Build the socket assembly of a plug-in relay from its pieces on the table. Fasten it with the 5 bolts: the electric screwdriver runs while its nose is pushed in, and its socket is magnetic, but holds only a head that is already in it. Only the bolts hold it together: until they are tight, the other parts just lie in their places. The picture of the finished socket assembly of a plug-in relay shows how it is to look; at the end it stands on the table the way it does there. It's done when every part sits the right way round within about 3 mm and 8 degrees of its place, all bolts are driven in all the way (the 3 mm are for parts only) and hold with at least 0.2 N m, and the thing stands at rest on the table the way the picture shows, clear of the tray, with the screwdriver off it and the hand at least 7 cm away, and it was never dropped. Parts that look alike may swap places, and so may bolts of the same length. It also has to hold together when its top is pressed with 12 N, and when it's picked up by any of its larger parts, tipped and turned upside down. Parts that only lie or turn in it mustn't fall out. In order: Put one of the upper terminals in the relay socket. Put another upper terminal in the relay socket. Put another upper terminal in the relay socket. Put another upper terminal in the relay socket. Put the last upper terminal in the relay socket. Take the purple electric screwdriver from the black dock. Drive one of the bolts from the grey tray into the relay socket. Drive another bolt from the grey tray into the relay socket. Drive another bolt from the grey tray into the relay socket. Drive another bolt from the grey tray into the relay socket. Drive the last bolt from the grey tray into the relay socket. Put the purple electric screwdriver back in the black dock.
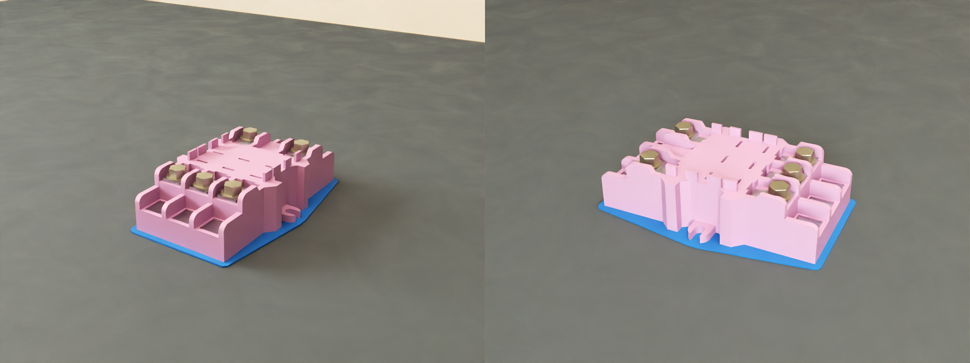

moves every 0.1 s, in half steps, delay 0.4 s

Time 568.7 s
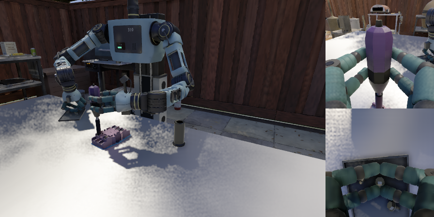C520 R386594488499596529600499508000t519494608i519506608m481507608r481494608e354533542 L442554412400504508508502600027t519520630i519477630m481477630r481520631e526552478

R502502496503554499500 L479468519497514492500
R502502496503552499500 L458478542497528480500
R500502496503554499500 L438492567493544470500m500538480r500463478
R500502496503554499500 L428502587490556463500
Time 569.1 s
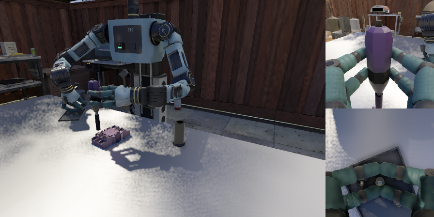C520 R387593488508594532598499478000t519494608i519506608m481507608r481494608e355534543 L442548412400504508508502600026t519520630i519477631m481477631r481520630e527551477

R500502496501554498500 L427510602484562460500
R502502496501554498500 L432514614480562460500
R500502496501554498500 L438518621476562463500
R500502496501552498500 L442520625475562465500
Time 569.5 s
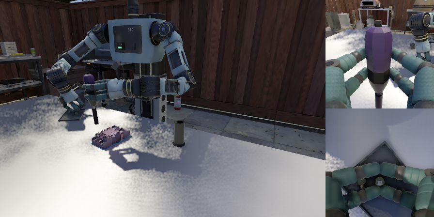C520 R387593487517594530588499452000t519494608i519506608m481507608r481494608e356536545 L438545416402511518518502598026t519520630i519477631m481477631r481520630e526548472

R498502495500546500500 L451524630472564467500
R498502495500536500500 L458524634470566471500
R499502497500524500500t500501499i500498499m500498499r500502499 L471526636467570476500
Rt500499500i500501500m500501500r500499500 L481530632465572480500
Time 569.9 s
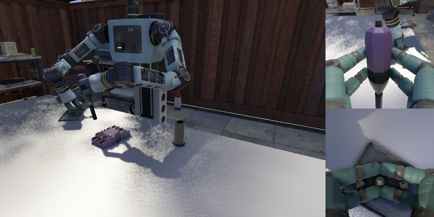C520 R388593485527593523565499424000t519494608i519506608m481507608r481494608e355537548 L425548437422538550555503583026t519520630i519477631m481477631r481520630e518543464

R499502502505506489500t500497501i500503501m500502501r500497501 L494532630464576486500e436482494
R499500502511502474500t500497501i500503501m500503502 L505532626463578488500e445468485
R499496502517500464500r500497502 L516534618463582492500e450458479
R502494501518500460500m500503502r500497502 L523536609463582497500e451452477
